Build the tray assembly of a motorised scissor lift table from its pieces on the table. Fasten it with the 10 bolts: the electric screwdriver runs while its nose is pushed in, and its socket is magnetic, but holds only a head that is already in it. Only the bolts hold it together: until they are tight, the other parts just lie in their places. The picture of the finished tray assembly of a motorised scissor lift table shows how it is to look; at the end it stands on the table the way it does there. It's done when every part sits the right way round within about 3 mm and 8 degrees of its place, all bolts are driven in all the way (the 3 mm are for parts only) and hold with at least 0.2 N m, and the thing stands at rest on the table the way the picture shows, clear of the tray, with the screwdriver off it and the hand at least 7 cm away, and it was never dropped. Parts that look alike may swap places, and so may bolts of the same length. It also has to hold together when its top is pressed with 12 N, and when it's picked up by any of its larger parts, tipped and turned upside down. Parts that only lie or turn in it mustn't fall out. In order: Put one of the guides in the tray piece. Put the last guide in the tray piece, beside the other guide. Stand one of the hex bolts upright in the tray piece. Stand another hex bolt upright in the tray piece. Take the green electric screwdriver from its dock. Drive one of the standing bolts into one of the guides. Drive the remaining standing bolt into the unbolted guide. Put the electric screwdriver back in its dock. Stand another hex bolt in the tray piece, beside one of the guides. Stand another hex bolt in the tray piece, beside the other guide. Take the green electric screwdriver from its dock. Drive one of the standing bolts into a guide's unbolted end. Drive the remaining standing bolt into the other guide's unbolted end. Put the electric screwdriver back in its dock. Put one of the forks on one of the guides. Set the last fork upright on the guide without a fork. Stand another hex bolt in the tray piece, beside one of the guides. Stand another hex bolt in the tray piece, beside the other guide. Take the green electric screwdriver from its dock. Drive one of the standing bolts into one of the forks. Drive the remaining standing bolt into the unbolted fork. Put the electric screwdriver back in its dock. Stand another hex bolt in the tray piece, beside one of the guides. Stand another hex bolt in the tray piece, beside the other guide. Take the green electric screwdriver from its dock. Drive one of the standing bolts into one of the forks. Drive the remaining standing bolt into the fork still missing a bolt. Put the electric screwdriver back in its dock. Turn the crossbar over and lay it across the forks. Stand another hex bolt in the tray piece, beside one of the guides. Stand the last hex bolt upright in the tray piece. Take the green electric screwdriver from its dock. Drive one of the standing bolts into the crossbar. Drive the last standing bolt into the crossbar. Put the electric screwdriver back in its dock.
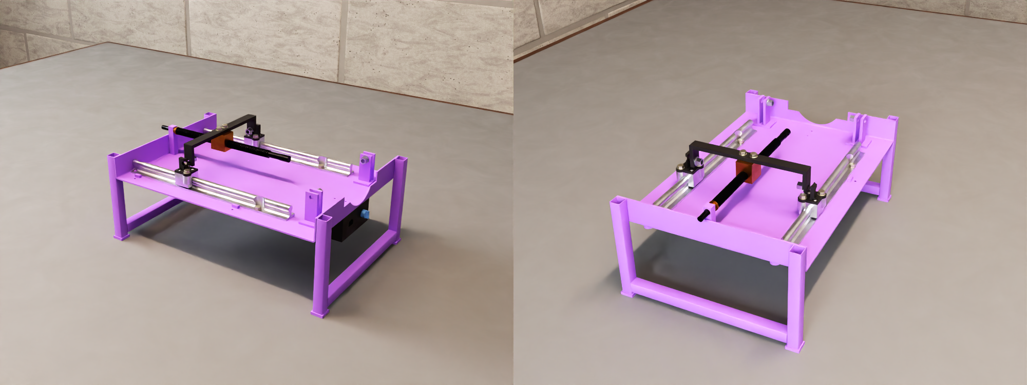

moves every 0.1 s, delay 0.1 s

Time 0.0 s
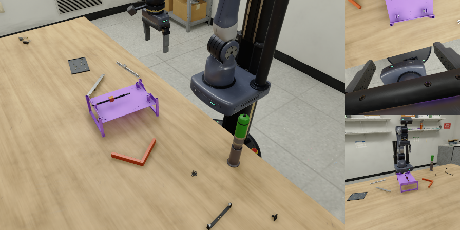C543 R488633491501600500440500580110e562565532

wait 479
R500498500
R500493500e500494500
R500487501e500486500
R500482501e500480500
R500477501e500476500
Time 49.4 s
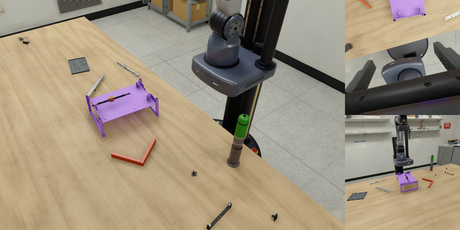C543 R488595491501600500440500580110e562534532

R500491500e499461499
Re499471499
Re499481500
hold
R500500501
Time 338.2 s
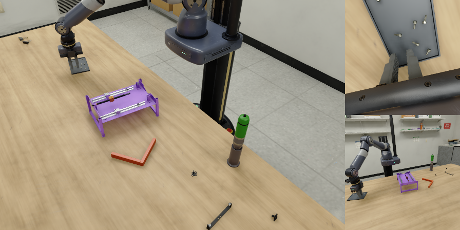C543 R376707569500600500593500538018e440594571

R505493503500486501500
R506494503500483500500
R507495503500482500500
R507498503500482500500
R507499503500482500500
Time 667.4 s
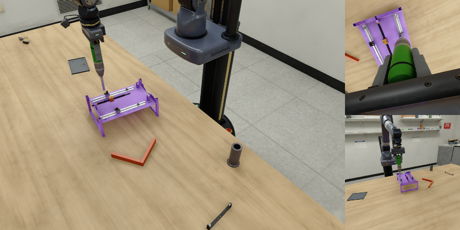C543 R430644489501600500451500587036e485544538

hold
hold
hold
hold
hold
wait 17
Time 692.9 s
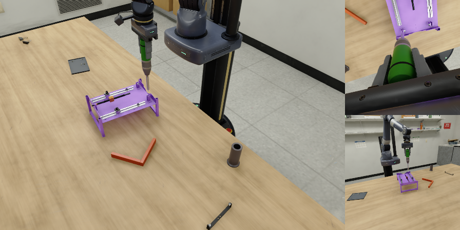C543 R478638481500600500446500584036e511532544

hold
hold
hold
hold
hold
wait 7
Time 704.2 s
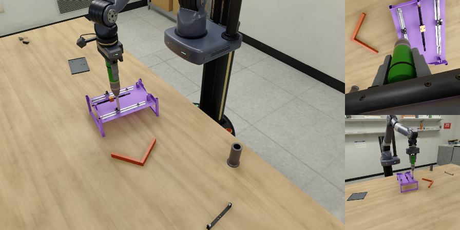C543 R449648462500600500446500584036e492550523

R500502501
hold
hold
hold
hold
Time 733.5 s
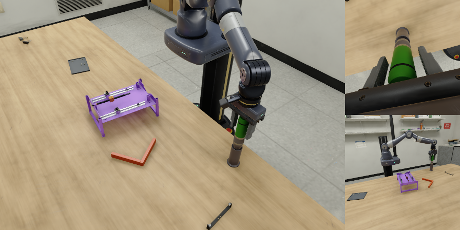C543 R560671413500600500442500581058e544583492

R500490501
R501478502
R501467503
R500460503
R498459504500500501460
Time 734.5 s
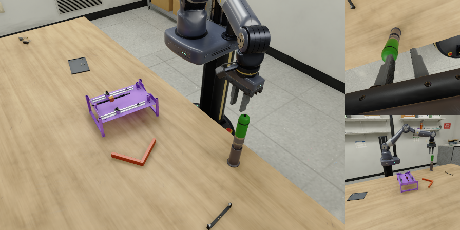C543 R552648423498600499444499583022e540562503

R463498536499504503500
R462499538500504503500
R462501538500504503500
R462501538500504502500
R461501538500504502500
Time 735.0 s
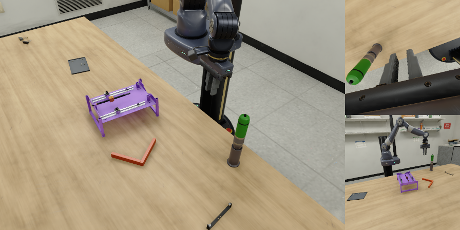C543 R531648443493600498451498587018e531546517

R461502538499504503500
R462503538499504503500
R461504539500505503500
R460506539500505503500
R460507539500504503500
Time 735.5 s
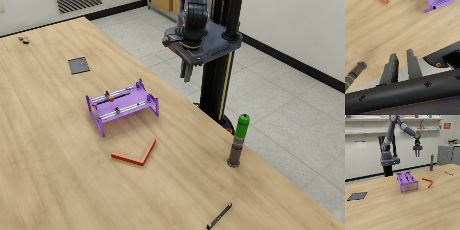C543 R510650464488599498458497591018e523537529

R461508537499504503500
R461509536499504502500
R462509535500504502500
R462511536500504503500
R462513537500504503500
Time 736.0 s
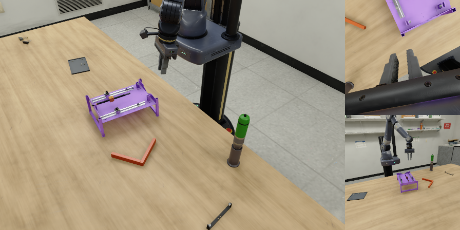C543 R489656484484599498465496594018e515534537

R462512537499504503500
R461510537499504503500
R462510537500504503500
R461512537500504503500
R461512535499504503500
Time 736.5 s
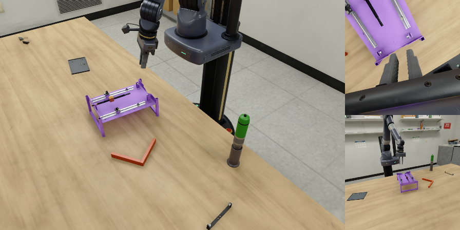C543 R468663504479598498473496596018e505534543

R462512536499504503500
R464511537500504503500
R463510538500504503500
R462509536499504503500
R463510535499504503500
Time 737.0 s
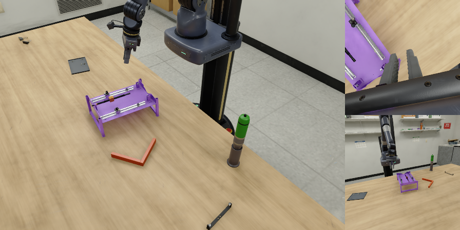C543 R448669524475597498480497598018e492536548

R464511535500504503500
R463512536500504503500
R461513536500505503500
R461515536500504503500
R462516535500504503500
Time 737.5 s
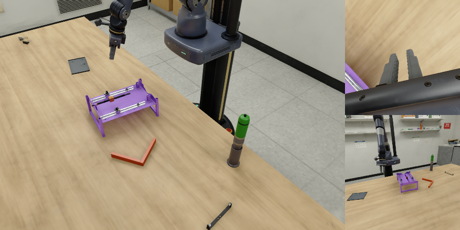C543 R428676544470596499488497599018e476543556

R463515537499504503500
R463516538499504503500
R463517537500504502500
R462519535500504502500
R462520534500504503500
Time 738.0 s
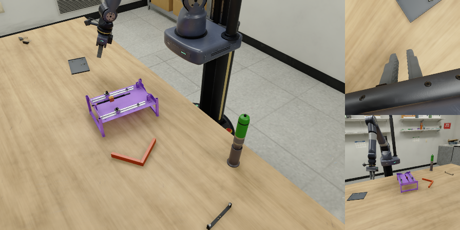C543 R408686564467594500495498600018e461554568

R463521534500504503500
R463521535499504503500
R464521535499504503500
R466521534500504503500
R467521533500503502500
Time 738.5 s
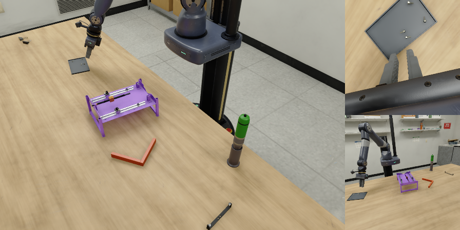C543 R388699583462593502503499600018e449569580

R468521533499503502500
R474517528499503502500
R481511519500502502500
R489506510
R497502503500501501500
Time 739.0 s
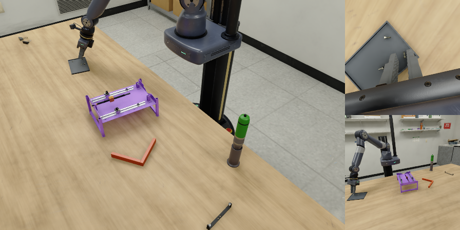C543 R376707596460592503507500600018e444582588

hold
hold
hold
R500499500
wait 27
R501500500
R501501500
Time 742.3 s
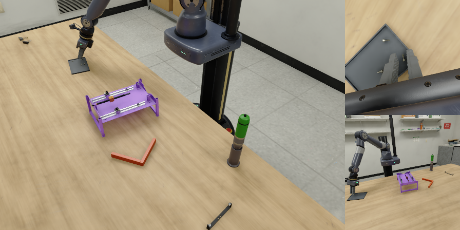C543 R375707596460591503508500600018e444582588

R500502500500501500493
R500504500
R500505500500501500500
R500504500
R500503499500501500500
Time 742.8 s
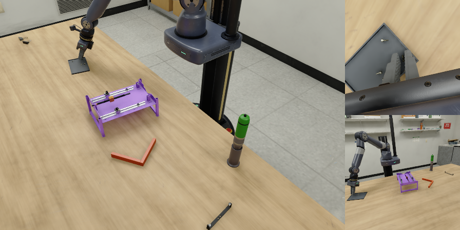C543 R375709596460592503509500600011e443584588

R501502499
hold
hold
R501500500500500500489
hold
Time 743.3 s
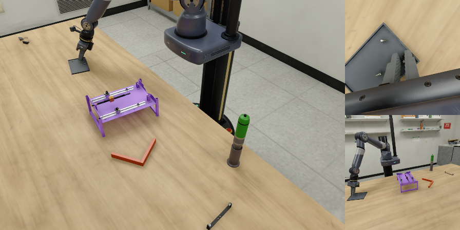C543 R375710596460592504510500600009e443584587

R501500500
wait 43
R501499500
R501497500
R501492500
R502487499
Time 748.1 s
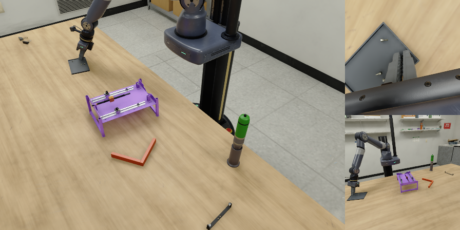C543 R376709596460592504510500600006e443583587

R506486494501499499500
R512489488501498498500
R520491481501496496500
R527492475501495494500
R531492469501494493500
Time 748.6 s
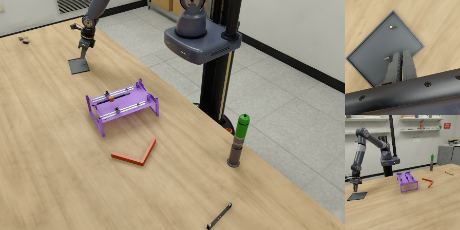C543 R384703588465594503505498600006e446575582

R534492467501494493500
R535491465502493492500
R536491463502493492500
R536491463502493492500
R537491464501493492500
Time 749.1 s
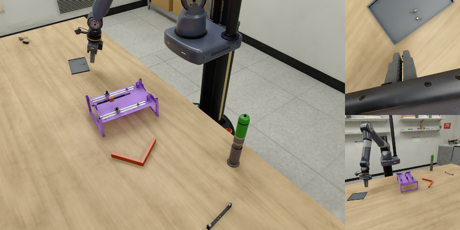C543 R402699568479598503491495599006e452565569

R538491463501493492500
R538491462502493491500
R536491463502494491500
R536491464501494492500
R536491465501493492500
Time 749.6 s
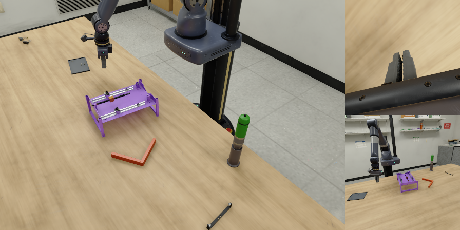C543 R422694547493600504478494597006e460558555

R536490466501493492500
R536491465501493492500
R535491465501493492500
R535491465501493491500
R535490466501493491500
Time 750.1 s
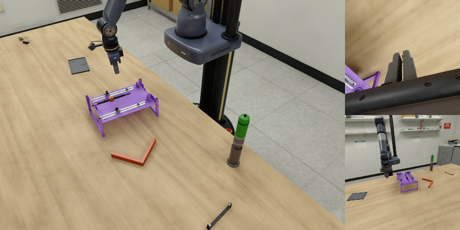C543 R442689528508599507464496593006e469554542

R535490465502493492500
R535489465501494492500
R534489466501494492500
R531490468501494493500
R523493475501495494500
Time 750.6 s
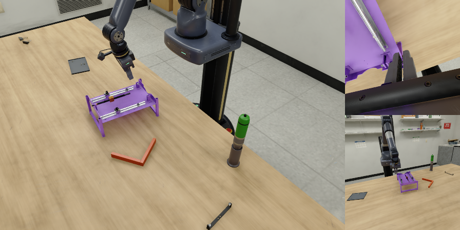C543 R460683508520597512452499588006e479553530

R514496487
R506498495500499498500
R502499499
hold
hold
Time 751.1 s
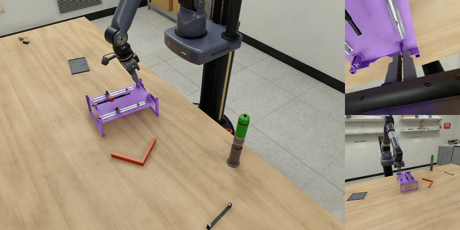C543 R464682504524596514450500587006e481554528

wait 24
R501500501
R501501501
R501503501
R500504501
R500505501
R500504501
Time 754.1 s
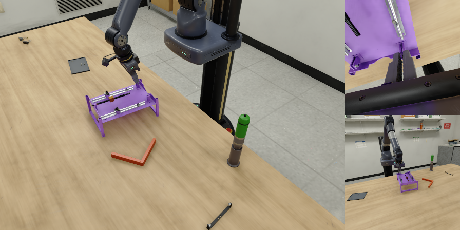C543 R464684505524596514450500587006e480555527

R500503501
R500502501499500500514
R500501501499500500506
R500500501500500500500
hold
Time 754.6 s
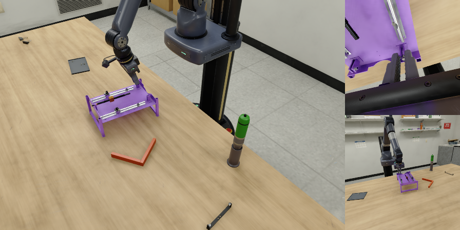C543 R464686505524596513450501587012e479556527

hold
hold
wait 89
R500498501
R500496501
R500493501
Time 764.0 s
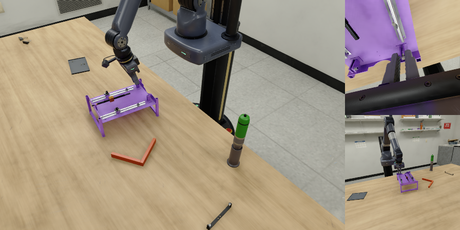C543 R464685505524596513450500587012e480555527

R500490500
R500488500
R500489501
R500493502
hold
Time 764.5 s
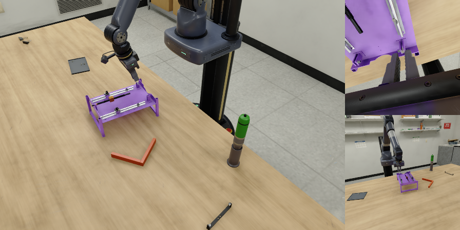C543 R463680505524596513450500587012e482552529

R499498500
R500499500
hold
hold
B500498500
B500489500
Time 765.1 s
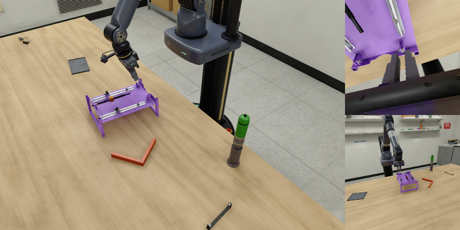C543 R463680504524596513450500587012e481552529

B500475500
B500460500
B499452500
B499450500
B499457500
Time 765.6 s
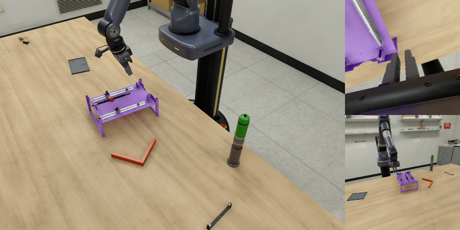C543 R452680520524596513450500587012e469552546

B500469500
B500485500
hold
hold
hold
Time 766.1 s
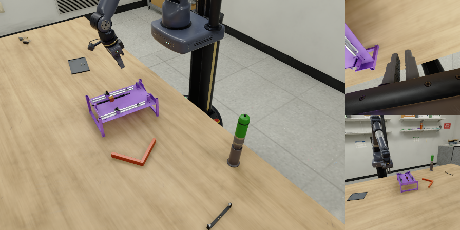C543 R446680528524596513450500587012e464552553

hold
hold
hold
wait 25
R499500502500501500500
R498500503500502501500
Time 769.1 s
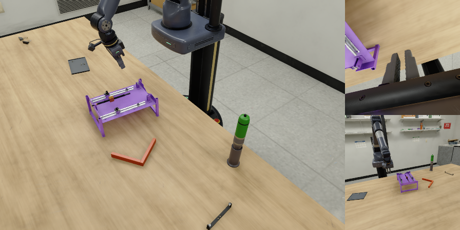C543 R446680528524596513451500587012e464552553

R494501505501505502506
R490503509503509503500
R485504512503512503500
R483505513503515504500
R481506515504516505500
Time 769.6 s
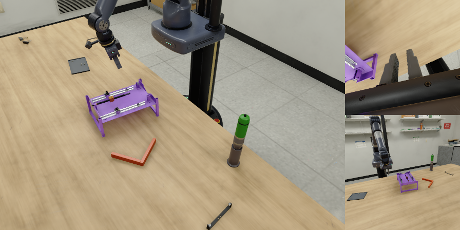C543 R439682533521597513468494595018e460553555

R479507516504517505500
R479506516504517505500
R480506516505517505500
R480506516505517505500
R480506516504517505500
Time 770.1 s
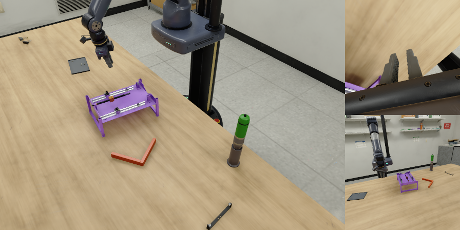C543 R428686542517597516501484599018e454557558

R480506516504517505500
R480507517504516505500
R480506516504517505500
R480506516505517506500
R481506516505517505500
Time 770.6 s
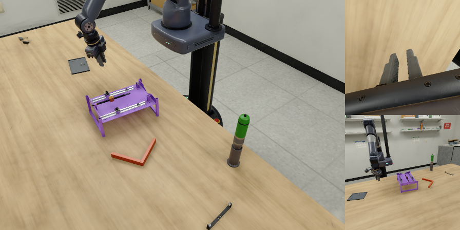C543 R417690550514597519535477591018e447561562

R480505516504517505500
R480506517504517505500
R480506516504517505500
R481506516504516506500
R481506516505517506500
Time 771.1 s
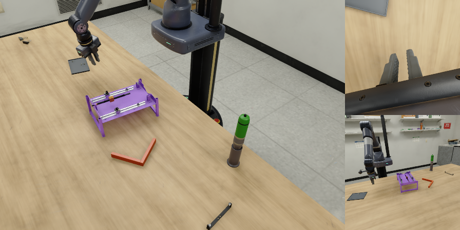C543 R406693559512597523564475573018e441566566

R480506515505517505500
R480506515504517505500
R480506515504517505500
R481507516504517505500
R481507516504517505500
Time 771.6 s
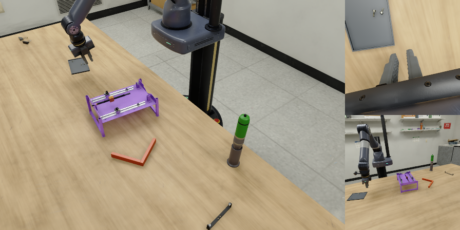C543 R395697568511596527586477545018e435573570

R481506516505517505500
R481506516505516505500
R480506516504516506500
R480505516504517505500
R481505515504517505500
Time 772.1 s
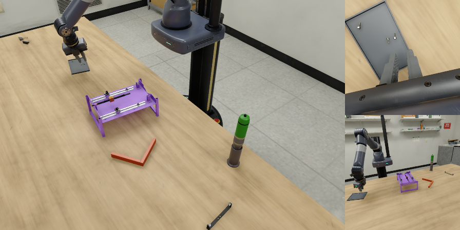C543 R383701576512594532598483513018e429582574

R481506515505517505500
R481506516505517505500
R481507516504517505500
R481507515504517506500
R482506516505516506500
